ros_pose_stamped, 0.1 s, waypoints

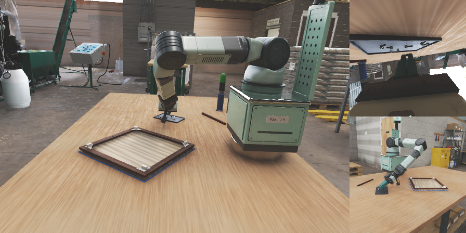R 353 -393 37, -3 -84 -54, 100 -3 0, 6. Camera 373 879 396, -4 -96 -29, -100 3 5
pose: {position: {x: 0.3525, y: -0.3931, z: 0.0369}, orientation: {x: 0.629, y: 0.610, z: -0.347, w: 0.334}}
gripper: {position: 0.0060}

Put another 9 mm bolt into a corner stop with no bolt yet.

pose: {position: {x: 0.3543, y: -0.3811, z: 0.0550}, orientation: {x: 0.632, y: 0.612, z: -0.344, w: 0.329}}
gripper: {position: 0.0001}
